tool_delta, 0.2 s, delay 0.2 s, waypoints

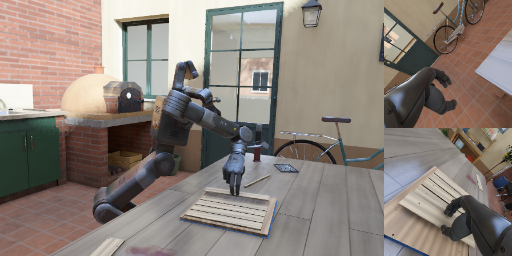R 185 389 1072, 0 100 0, -37 0 -93, 27, tips 15 27 124, 23 68 125, 6 70 125, -10 43 56, -22 42 51. L 169 243 1979, -1 100 0, -69 -1 -72, 39, tips 15 -20 124, 24 -74 126, 6 -74 126, -10 -40 66, -21 -39 60. Base. Camera 1198, 0 14 99, 100 -3 0

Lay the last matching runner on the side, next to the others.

R499502512500500499485t502512497i500496499m500492498r500500500l500500500 L500500500500500499501t500501500i500500500m500500499r500501501l500499499 B500500500
